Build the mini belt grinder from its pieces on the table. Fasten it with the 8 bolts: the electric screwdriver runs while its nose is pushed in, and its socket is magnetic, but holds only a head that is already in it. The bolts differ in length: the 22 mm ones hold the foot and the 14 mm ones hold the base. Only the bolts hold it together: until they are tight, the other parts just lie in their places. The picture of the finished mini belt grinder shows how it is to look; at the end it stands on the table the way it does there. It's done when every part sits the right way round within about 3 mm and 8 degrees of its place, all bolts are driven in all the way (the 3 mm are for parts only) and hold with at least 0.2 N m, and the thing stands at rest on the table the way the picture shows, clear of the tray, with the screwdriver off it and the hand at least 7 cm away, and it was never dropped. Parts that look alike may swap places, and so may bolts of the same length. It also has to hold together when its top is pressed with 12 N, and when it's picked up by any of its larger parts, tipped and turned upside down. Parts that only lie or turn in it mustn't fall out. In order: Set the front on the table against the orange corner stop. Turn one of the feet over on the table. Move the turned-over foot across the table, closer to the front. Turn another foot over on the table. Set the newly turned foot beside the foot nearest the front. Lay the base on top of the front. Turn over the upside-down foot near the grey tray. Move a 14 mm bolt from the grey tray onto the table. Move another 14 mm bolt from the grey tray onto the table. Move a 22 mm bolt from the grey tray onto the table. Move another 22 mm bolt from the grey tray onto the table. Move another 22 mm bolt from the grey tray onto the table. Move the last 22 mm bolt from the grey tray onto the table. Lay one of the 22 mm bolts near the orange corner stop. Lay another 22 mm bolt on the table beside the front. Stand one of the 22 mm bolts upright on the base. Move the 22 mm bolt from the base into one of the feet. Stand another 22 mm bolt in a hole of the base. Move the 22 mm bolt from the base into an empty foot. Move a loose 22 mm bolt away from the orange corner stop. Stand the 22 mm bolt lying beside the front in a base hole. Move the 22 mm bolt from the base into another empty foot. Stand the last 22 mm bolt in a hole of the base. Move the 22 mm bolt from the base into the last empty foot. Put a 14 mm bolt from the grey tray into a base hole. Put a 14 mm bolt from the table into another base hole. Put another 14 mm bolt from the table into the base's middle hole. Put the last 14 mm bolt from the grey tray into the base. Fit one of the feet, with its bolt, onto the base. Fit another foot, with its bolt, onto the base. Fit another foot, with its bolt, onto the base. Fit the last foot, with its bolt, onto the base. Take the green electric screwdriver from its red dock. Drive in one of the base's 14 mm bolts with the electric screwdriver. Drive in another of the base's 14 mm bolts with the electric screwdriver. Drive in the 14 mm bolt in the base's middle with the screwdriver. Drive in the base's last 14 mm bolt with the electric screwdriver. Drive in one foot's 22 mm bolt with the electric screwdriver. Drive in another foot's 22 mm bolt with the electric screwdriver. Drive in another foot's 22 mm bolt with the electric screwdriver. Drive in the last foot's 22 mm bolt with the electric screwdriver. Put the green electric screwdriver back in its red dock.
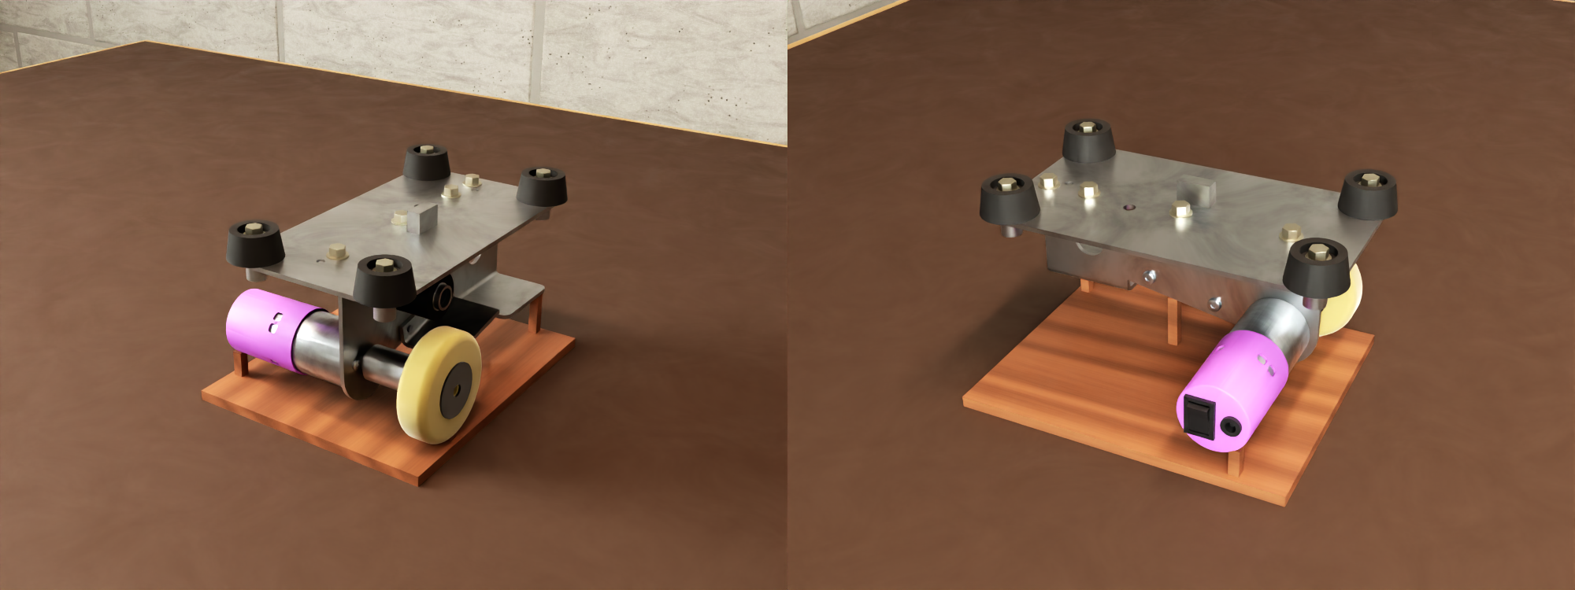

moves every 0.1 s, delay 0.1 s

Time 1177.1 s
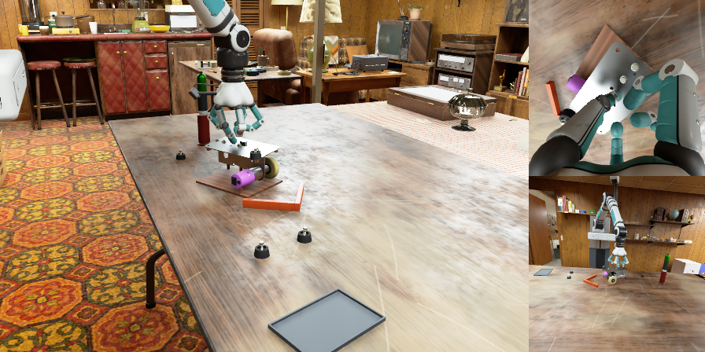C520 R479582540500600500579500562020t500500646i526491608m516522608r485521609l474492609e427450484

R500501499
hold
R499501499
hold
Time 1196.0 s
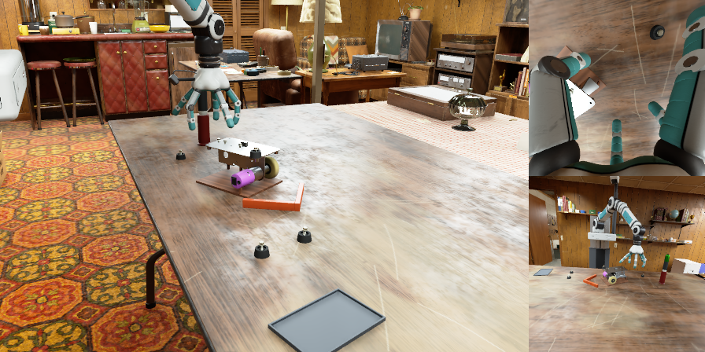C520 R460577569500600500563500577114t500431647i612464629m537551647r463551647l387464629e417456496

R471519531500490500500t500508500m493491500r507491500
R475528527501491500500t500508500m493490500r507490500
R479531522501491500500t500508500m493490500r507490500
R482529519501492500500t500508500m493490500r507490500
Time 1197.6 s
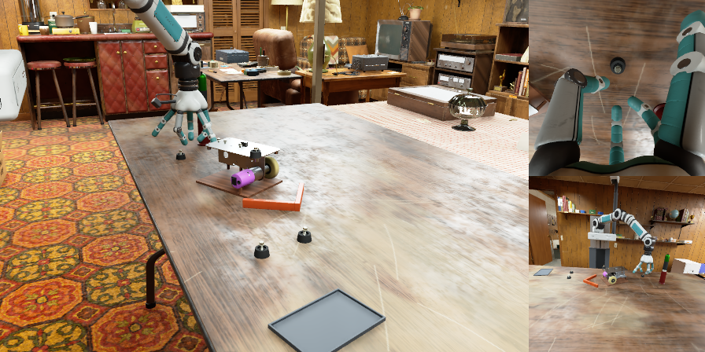C520 R443596588500600500544500590040t500469645i608465634m515521645r484521645l393465634e409477508

Ri494502505l506502505
Ri494502504
Ri497501502l501500501
Ri498501501l499499499
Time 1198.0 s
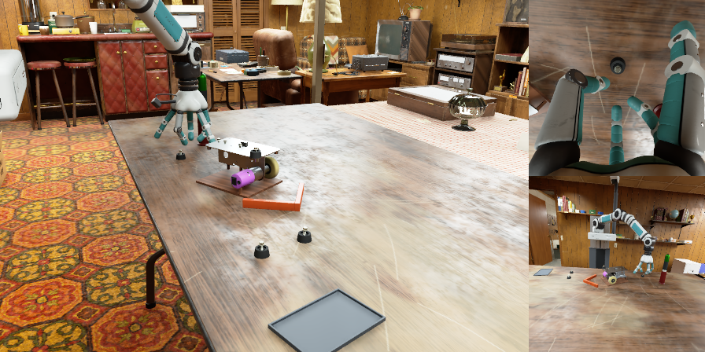C520 R443596588500600500544500590040t500469645i600468639m515521645r484521645l399467639e409477508

Ri498501501l498499498
Rl498499498
Rl496499497
Ri502499499m500501500r500501500
Rt500498501i508497494m502503501r498503501l495498496
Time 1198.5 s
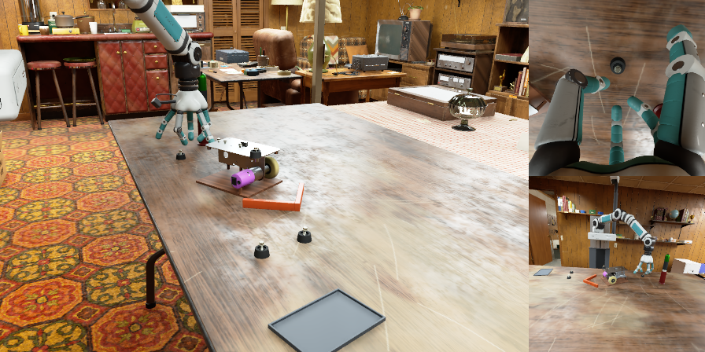C520 R443596588500600500544500590040t500469645i598468640m515521645r484521645l399467639e409477508

Rt500497501i512496491m504506501r496506501l490497492
Rt500497501i512496491m504506501
Rm503504501r497504501
Ri504499496l494498495
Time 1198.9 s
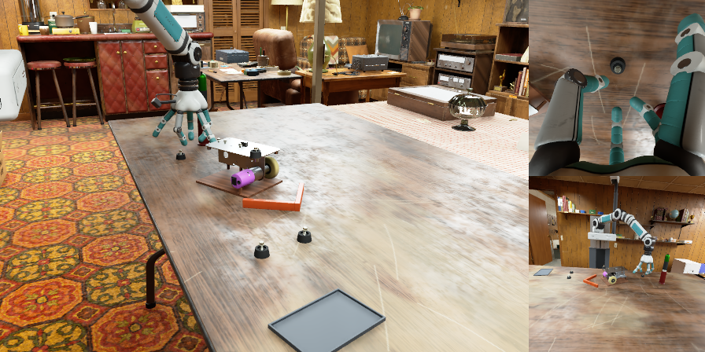C520 R443596588500600500544500590048t500467646i609465633m518526646r481526646l392465634e409477508

hold
hold
hold
hold
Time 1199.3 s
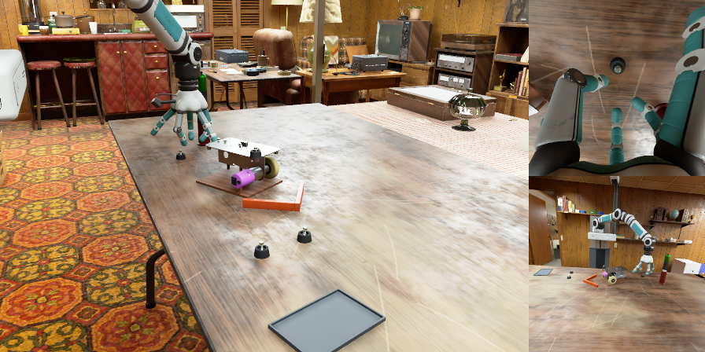C520 R443596588500600500544500590052t500466646i612464629m520527647r480527647l387463629e409477508

hold
Rt500501500m499498500r501498500
Rt500500501m500499500r500499500
Rt500504499i499500501m498497499r502497499l503501503
Rt500505499i497501503m497496499r503497499l506502505
Ri496501504r503496499l506502505
Rt500503499i495502504m498497499l506502505
Rt500502499i494502505m498498499r502498499l506502505
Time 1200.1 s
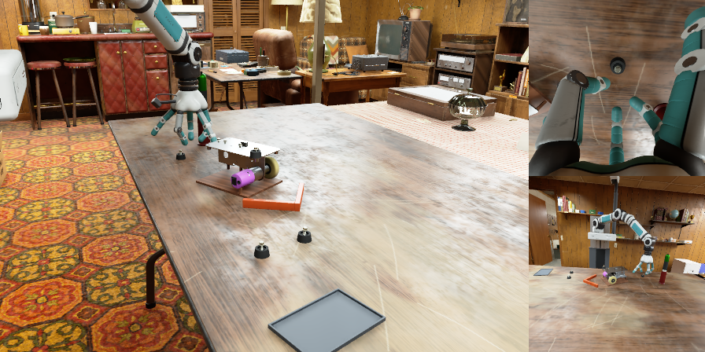C520 R443596588500600500544500590043t500471646i611464631m517523646r483524646l392465633e409477508

Rt500499501i504499497m501501501r499501501l494498495
Ri505498496
Ri505498495
Ri502499498
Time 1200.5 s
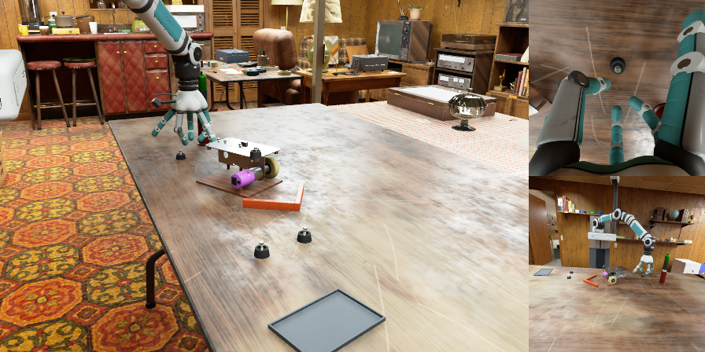C520 R443596588500600500544500590042t500471646i611464631m517523646r483523646l390464632e409477508

hold
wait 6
R499499499
R496503497
R491508494
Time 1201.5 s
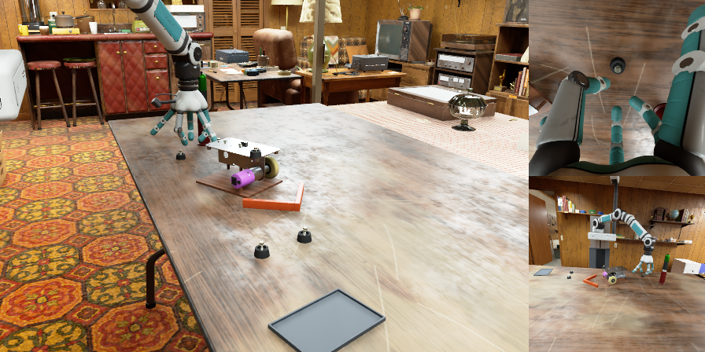C520 R443596588500600500544500590043t500470646i613463629m517524647r483524647l387463629e409477508

R485512492
R482515492
R486517494
R492517496
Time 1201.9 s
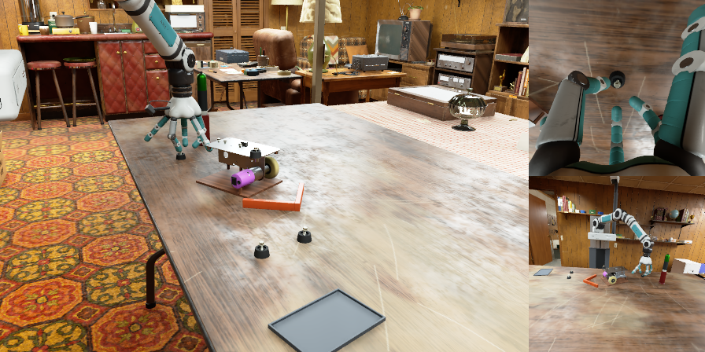C520 R437601585500600500544500590043t500470646i613463629m517524647r483524647l387463629e407477509

R497512497m500501500
R499508498
hold
hold
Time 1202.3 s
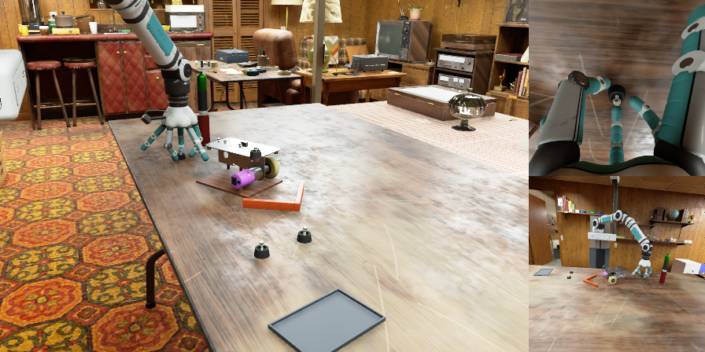C520 R435607584500600500544500590043t500470646i613463629m517523646r483523646l387463629e406480510

Rt500501500m499499500r501499500
Rt500504500m497497500r503497500
hold
Rt500505500m497497500r503497500
Rt500505500m498496500r503496500
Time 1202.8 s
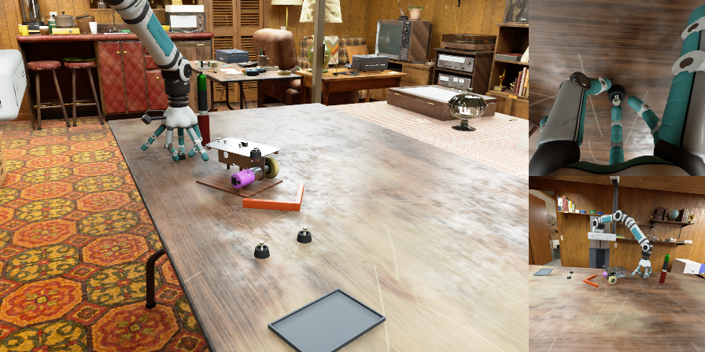C520 R435607584500600500544500590038t500473646i613463629m515522646r484521646l387463629e406480510

Rm498496500
Rt500505500m498496500r503496500
R499501498t500505500m497496500r503496500
Rt500505500r503496500
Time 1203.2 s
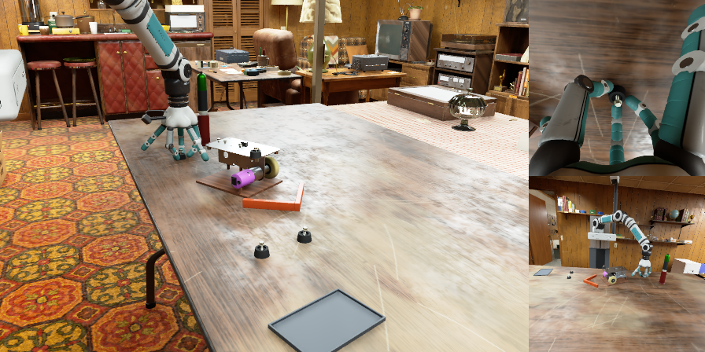C520 R435607584500600500544500590029t500477646i613463629m513518646r487518646l387463629e406480510

Rt500500499m500501500r503496500
Rt500502499m499499499r501499499
Rt500505498i497501503m497496498r502497498l502500501
Ri494502505l504501504
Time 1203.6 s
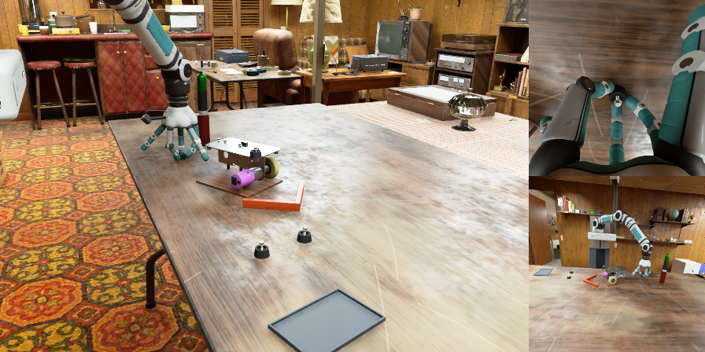C520 R435607584500600500544500590025t500479647i613463629m512517647r489515647l387463629e406480510

Rt500505498i494502505l506502505
Ri494502505l506502505
Ri494502505l506502505
Ri494502505m498496498l506502505
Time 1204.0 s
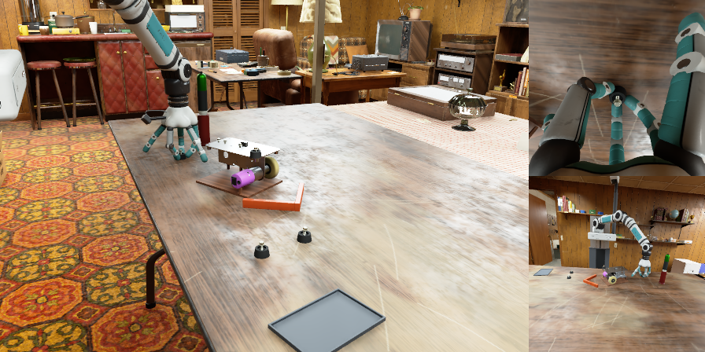C520 R435607584500600500544500590023t500480647i607465634m512517646r489515646l393465634e406480510

Rl505502504
Ri498501501l503501502
R499498498l501500500
R498492498
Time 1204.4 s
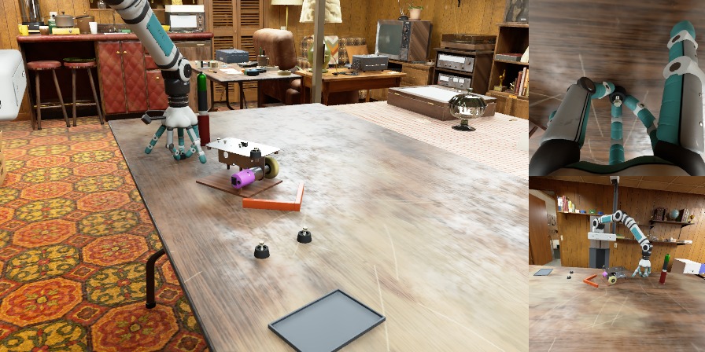C520 R435607584500600500544500590023t500480647i602467639m512516646r489515646l398467639e406480510

R499483497500498500500i497501502m499496498l502501501
R501473493500494500500l503501502
R505467488500488500500
R509464484500482500500
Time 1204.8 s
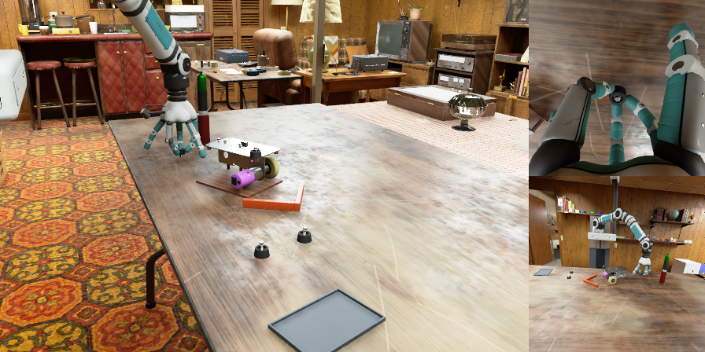C520 R435603584500600500542500591023t500480647i600468639m512516646r489515646l400467639e406474509

R511464481500477500500
R511465480500475500500
R511465480499474500500
R511467479499474501500
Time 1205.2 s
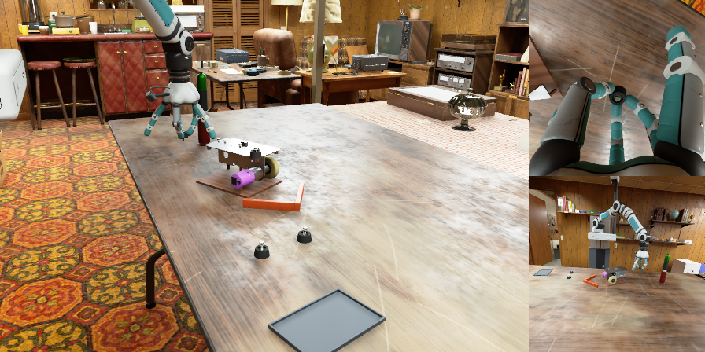C520 R440586576500600501510499599023t500480647i598468641m512516646r489515646l402468641e408459503

R512470478499474501500
R513477474500474500500m498497499
R514485471500474500500
R517492468500475500500
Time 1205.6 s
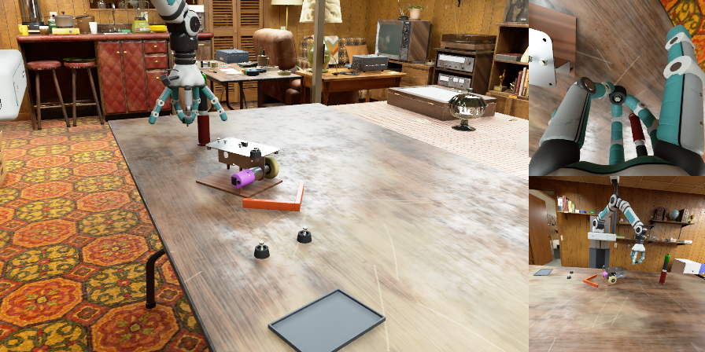C520 R445575568499600500476500597023t500480647i598468641m512516646r489515646l402468641e409448495

R520496466500475500500m498496498
R523499465499475500500
R523500466499474499500
R522501466500475499500
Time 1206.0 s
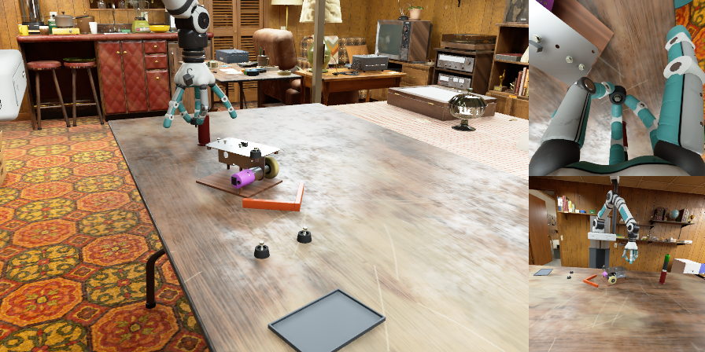C520 R454572553499600500438499578023t500480647i598468641m512516647r489515646l402468641e413442488

R518503469500478500500
R512508477500484500500
R506511487500490500500
R502512494
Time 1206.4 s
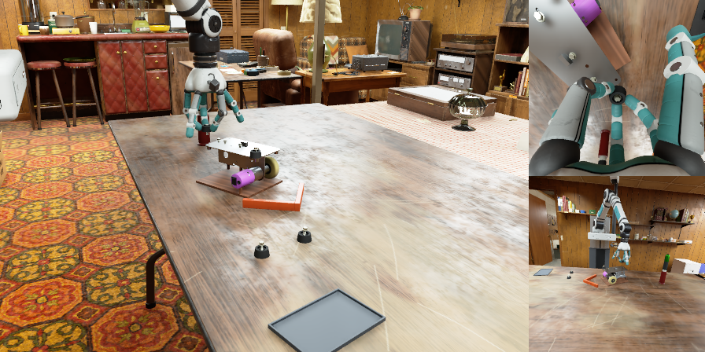C520 R462574541499600500416499555023t500480647i598468641m512516647r489515646l402468641e418440483

R500510498
R500505499
hold
hold
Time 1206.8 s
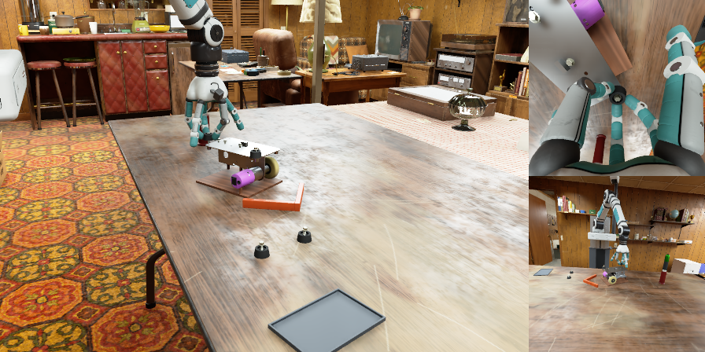C520 R463579540499600500414499552023t500480647i598468641m512516647r489515646l402468641e419442484

hold
R499499499
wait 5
R500500499
R500502500
R499504500
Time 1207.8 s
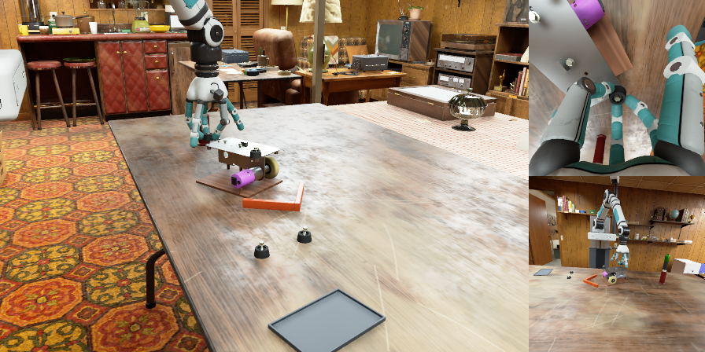C520 R463579540499600500415499552023t500480647i598468641m512516647r489515646l402468641e419442484

R499505499
R499504499
R499503499
R499502499
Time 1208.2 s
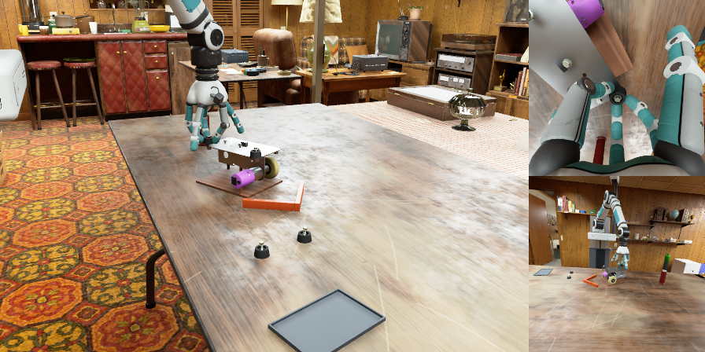C520 R463581540499600500415499552023t500480647i598468641m512516647r489515646l402468641e420444485

hold
Rt500503499m499498499r501498499
Rt500501500m500499500r500499500
R499499499t500499500m500501500r500501500
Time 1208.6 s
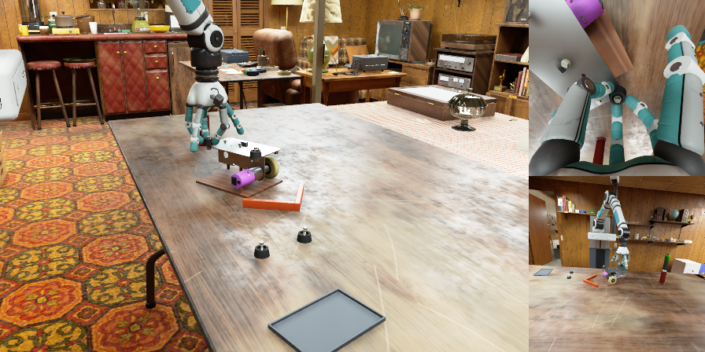C520 R463582540499600500415499552024t500480647i598468641m512516647r489515646l402468641e420444486

Rm501501500r499501500
Rt500499500r499501500
Rt500499500m501501500r499501500
Rt500496500m503504500r497504500
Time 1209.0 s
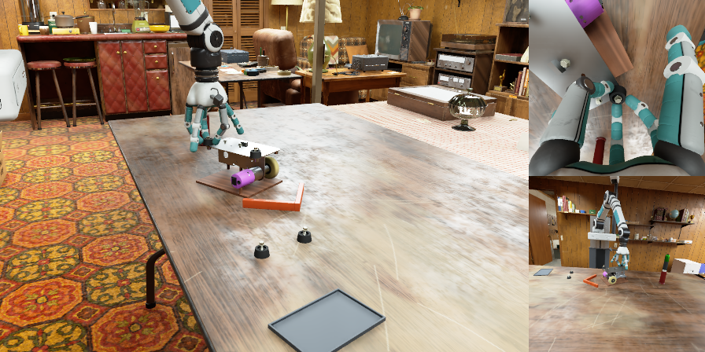C520 R463582540499600500415499552026t500479647i598468641m513518647r488516647l402468641e420444486

Rt500495500i507498495r496505500l493498495
Ri511496492l489497492
Ri512496491r498503500l488496491
Ri509497493l491497493
